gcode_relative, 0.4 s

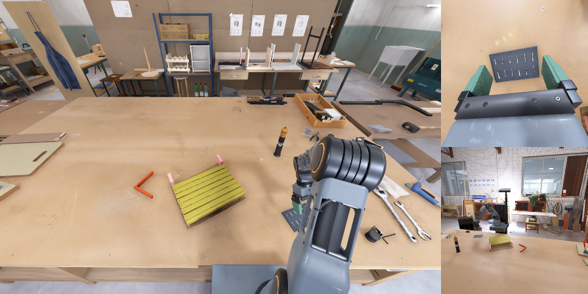R 386 -201 876, -47 -18 -86, -35 94 0, 94. Base. Camera 25 167 1507, 76 1 -65, 1 -100 0

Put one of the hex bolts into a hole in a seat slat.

G91 G1 X7.1 Y-4.4 Z-0.1 A-1.5 B4.3 C-0.1 S53.8
